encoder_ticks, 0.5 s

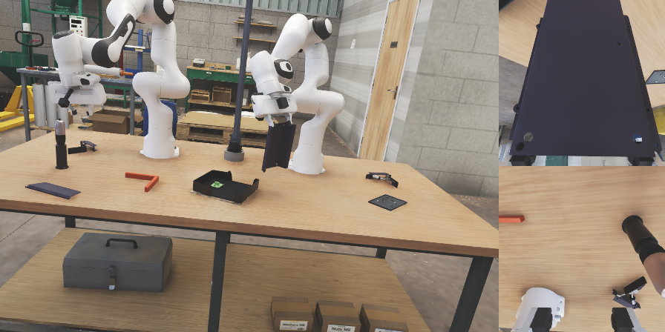R joints 9 -14 -41 143 -10 61 -19, 401 -579 242, -18 10 -98, -9 -99 -9, 48. L joints -6 -31 45 155 -18 44 89, 417 173 282, 40 40 -83, -67 74 3, 75. Camera 1781 46 527, -95 2 -30, -1 99 10
2151,1888,1580,3670,1929,2742,1828,48,1980,1690,2558,3810,1848,2545,3065,75

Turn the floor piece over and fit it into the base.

2219,1981,1646,3599,2066,2894,1920,48,2044,1743,2492,3794,1837,2422,2881,80
